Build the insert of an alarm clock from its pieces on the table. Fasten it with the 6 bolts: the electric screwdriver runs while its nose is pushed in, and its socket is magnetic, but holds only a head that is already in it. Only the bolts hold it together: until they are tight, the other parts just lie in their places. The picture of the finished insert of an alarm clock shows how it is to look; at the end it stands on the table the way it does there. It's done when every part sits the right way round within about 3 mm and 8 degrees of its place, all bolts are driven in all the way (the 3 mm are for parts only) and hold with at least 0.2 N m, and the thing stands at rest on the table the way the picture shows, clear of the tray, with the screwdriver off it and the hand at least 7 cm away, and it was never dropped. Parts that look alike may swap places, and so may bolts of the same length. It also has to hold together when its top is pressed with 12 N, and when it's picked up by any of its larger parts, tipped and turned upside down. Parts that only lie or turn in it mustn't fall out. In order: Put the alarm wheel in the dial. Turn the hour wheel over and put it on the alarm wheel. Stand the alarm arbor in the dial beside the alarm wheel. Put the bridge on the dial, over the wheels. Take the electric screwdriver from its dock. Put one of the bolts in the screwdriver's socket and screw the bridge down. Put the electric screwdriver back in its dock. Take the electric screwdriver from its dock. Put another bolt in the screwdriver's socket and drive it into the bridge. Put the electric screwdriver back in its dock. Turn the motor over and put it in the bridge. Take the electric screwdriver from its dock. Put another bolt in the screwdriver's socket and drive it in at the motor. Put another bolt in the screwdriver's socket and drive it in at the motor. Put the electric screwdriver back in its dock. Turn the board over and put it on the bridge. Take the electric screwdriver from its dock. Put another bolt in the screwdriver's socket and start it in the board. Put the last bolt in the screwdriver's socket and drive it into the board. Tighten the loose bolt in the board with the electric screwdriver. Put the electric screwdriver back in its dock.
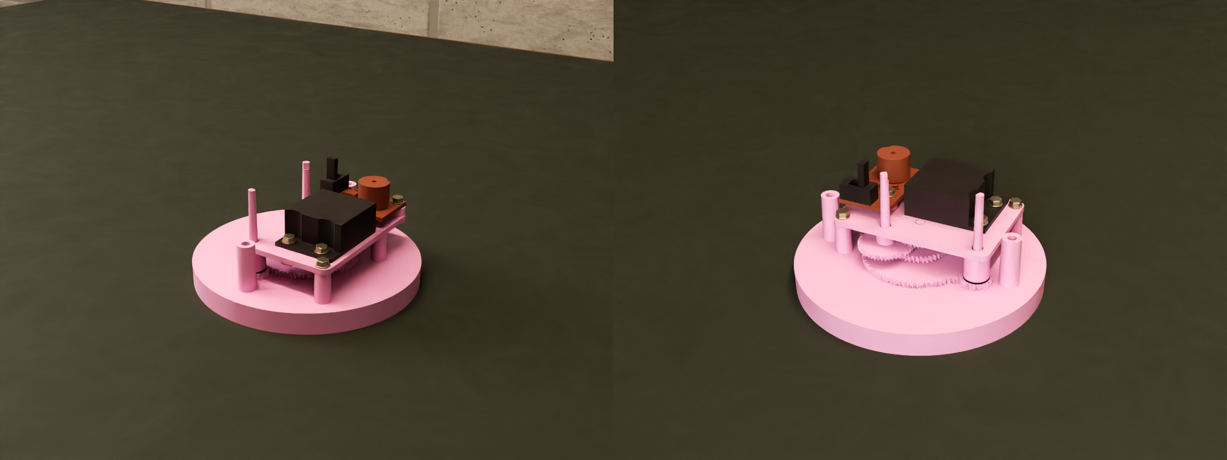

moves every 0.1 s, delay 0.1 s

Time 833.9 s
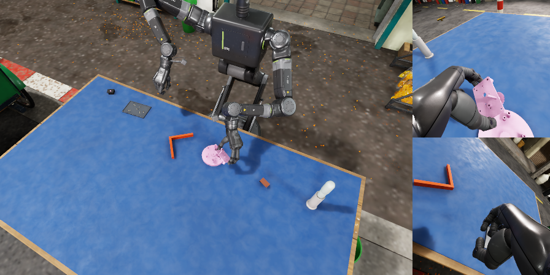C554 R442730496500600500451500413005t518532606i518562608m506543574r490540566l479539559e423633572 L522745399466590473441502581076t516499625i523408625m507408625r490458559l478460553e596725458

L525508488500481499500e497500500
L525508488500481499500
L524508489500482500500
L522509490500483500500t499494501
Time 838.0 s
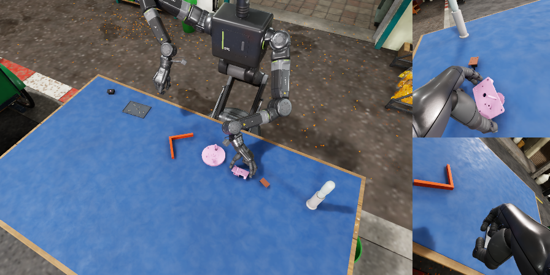C554 R442730496500600500451500413005t518532606i518562608m506543574r490540566l479539559e423633572 L540761389482590461411502546091t515506624i524400625m506400625r490458563l478460557e593728461

Lr500500502
L501497501r500500502
L501492504m500501500r500501503l501501502
L503485507
L505478511
L505474512
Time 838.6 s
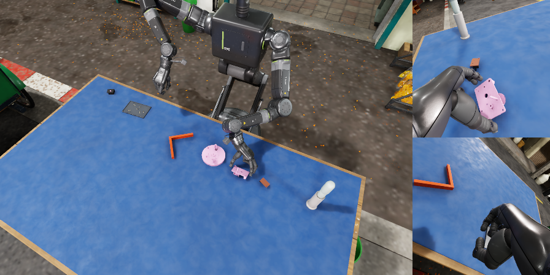C554 R442730496500600500451500413005t518532606i518562608m506543574r490540566l479539559e423633572 L540757391482590461411502546090t515506624i524400625m506401625r490459566l479461559e594727461

L505477510
L504483507
L502491504
hold
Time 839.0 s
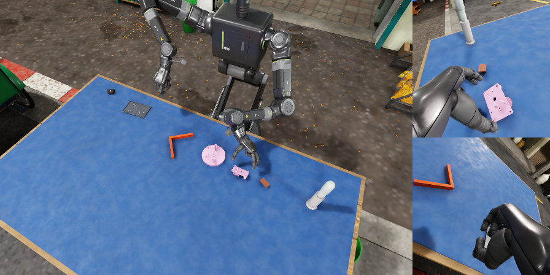C554 R442730496500600500451500413005t518532606i518562608m506543574r490540566l479539559e423633572 L542749394482590461411502546090t515506624i524400625m506401625r490459566l479461559e596726460

hold
hold
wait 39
L501498500499503499500
L501498500499506497500
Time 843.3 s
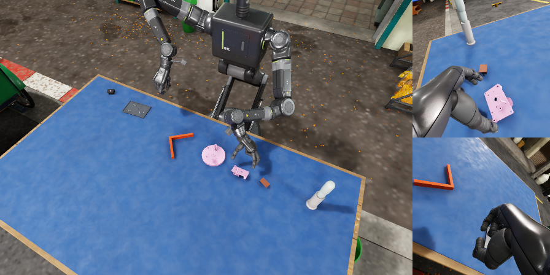C554 R442730496500600500451500413005t518532606i518562608m506543574r490540566l479539559e423633572 L542749394482590461411502546090t515506624i524400625m506401625r490459566l479461559e596726460

L501498501498509496500
L501498501497512495500
L502498501497515494500
L502498501497516493500
